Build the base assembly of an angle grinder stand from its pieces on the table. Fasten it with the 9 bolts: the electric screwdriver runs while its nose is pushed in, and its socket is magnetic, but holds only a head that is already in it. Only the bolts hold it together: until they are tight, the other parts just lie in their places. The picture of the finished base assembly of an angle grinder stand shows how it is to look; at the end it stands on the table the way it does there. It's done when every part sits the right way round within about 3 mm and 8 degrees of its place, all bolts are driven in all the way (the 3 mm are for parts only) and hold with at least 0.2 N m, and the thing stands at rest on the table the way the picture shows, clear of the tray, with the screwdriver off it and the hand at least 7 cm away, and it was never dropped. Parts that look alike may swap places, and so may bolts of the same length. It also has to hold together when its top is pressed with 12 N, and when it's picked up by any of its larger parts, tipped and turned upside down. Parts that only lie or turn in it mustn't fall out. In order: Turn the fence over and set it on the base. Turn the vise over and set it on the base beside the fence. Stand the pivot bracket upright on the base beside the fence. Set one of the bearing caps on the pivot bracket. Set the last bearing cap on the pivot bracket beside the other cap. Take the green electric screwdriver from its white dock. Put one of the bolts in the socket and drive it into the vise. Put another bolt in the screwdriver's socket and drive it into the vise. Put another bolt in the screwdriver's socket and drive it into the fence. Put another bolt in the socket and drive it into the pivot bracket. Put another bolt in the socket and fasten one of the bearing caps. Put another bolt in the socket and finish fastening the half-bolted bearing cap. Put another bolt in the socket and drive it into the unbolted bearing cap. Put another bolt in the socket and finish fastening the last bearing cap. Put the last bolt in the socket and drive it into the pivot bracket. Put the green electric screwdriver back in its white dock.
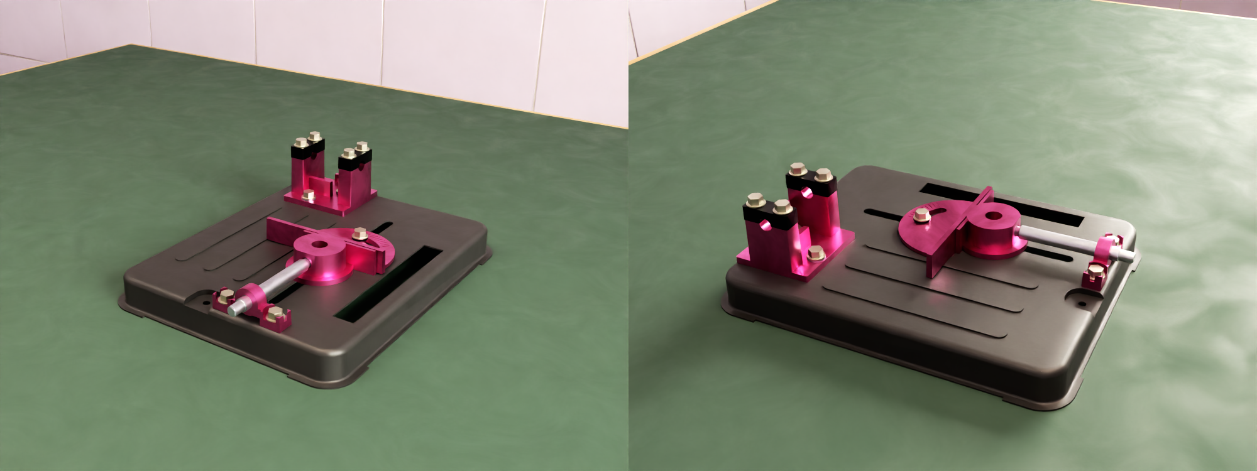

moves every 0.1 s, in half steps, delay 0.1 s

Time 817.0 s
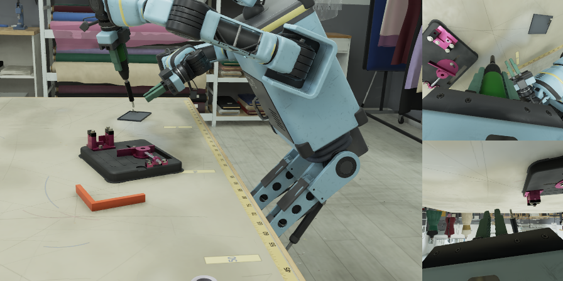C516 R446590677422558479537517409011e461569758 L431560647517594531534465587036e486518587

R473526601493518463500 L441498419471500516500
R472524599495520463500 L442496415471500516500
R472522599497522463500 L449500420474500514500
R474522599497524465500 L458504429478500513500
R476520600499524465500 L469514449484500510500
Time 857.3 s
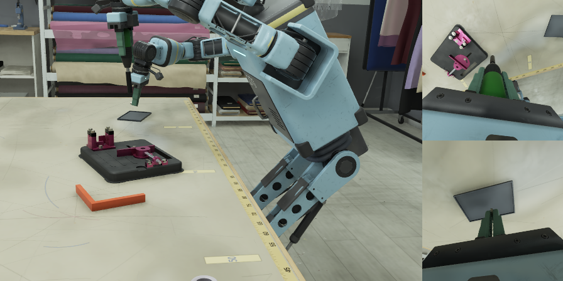C516 R427610742479598504482500402005e487561801 L434551656509600501537496593036e486507604

R512466403491482533500e480506483
R512468403493482535500
R512472403493484535500
R510474402493486535500
R508476402495486536500
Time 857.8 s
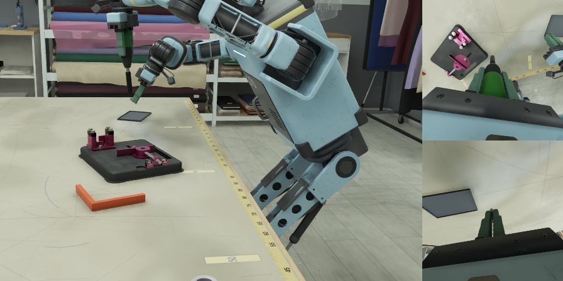C516 R430602716449585492499490401005e482564795 L434551656509600501537496593036e486508604

R506476402497486536500
R506476402497486536500
R510476400497486536500
R512478403497488536500
R514478401499488538500
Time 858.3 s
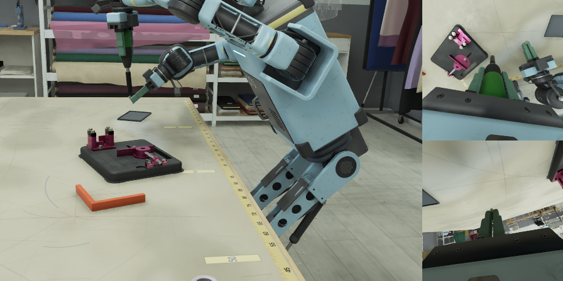C516 R433595689425563481516489402005e471573777 L434551656509600501537496593036e486508604

R514480401499488538500
R516482403499490538500e476518412
R515486411499492534500
R511488425500492530500
R508492447499494522500
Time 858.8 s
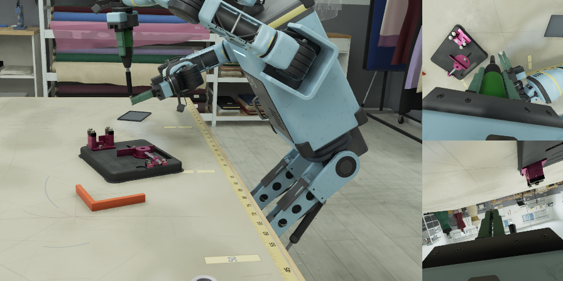C516 R437591663410535473528496404005e464579753 L434551656509600501537496593036e486507604

R505494468500496514500
R502496486
hold
R500500500
hold
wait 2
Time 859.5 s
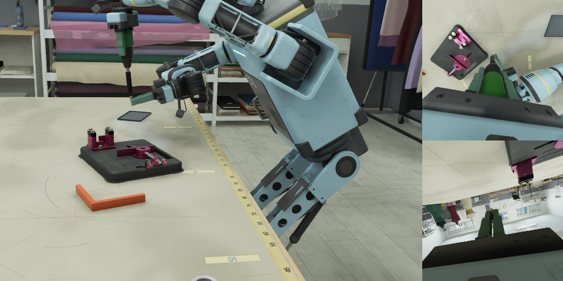C516 R437589657408527470530498405005e463580746 L434551656509600501537496593036e486507604

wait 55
L502500500
L504504503
L503508505
L503508505
L502506502
L502504500
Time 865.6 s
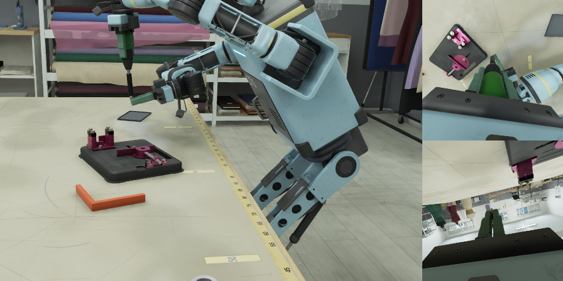C516 R437590657408527470530498405005e463580746 L435553657509600501537496593036e486508603

L502504498
hold
L500502500502504498500
L502500500502518500500
R500498500 L502498500504538501500
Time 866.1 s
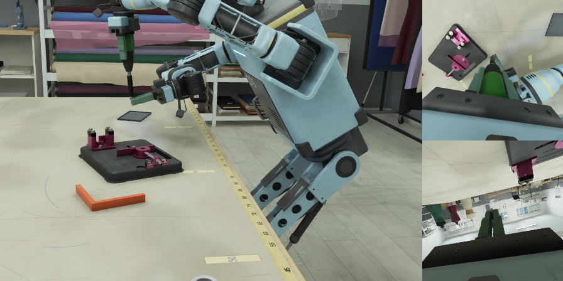C516 R437590657408527470530498405005e463580746 L435554657509600502538495592036e486509603

L500498500506562501500
L498500500506578501500
L498502500508586501500
L500500500508588499500
L500500498508588499500e496508499
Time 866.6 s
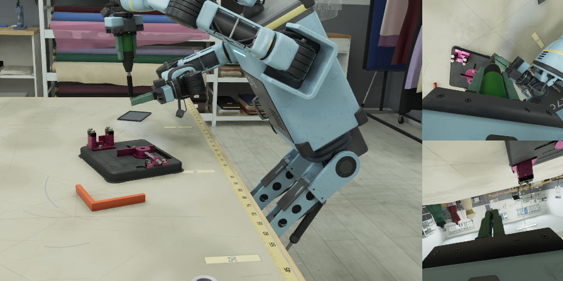C516 R437590657408527470530498405005e463580746 L435554657508600502583492555036e485512602

L500500500508588499500
L500500500508586501500
R500500500500500502500 L500500500508586501500
L498500500508586501500
L498498500508586501500
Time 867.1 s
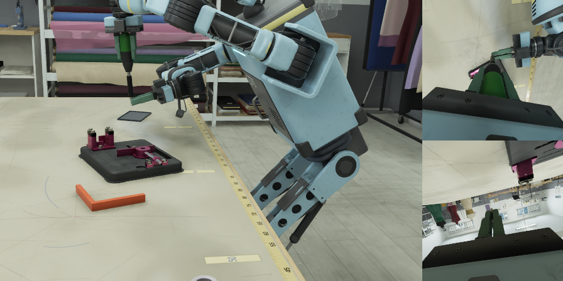C516 R437589657408526470530498405005e463580746 L435554657509600502596492475036e483515601

L498498500506588501500
L500498500506576501500
L500500500504542501500
L500502500
L500502500500502500500
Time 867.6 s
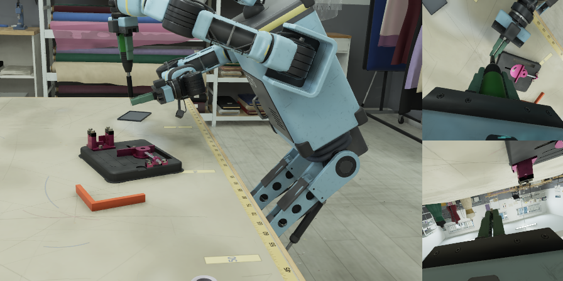C516 R437590657408526470530499405005e463580746 L435555656509600502559496420036e482518602

hold
hold
hold
L500498500500500502500
hold
hold
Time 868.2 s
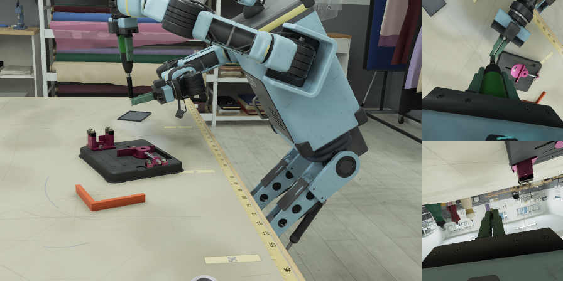C516 R437589657408526470530498405005e463580746 L435555657509600502559496419036e482518602

hold
hold
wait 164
R500500500500500500515
R500500500500500500506
hold
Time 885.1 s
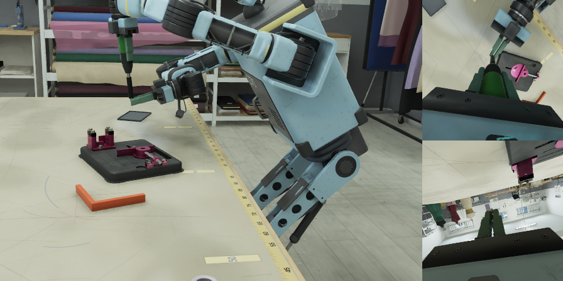C516 R437589657408526470530499405011e463580746 L435555657509600502559496419036e482518602

hold
R504498501
R510496503
R517492507498500498500 L502496498
R524488516499500496500 L501494496
R520484527499502492500 L496490487
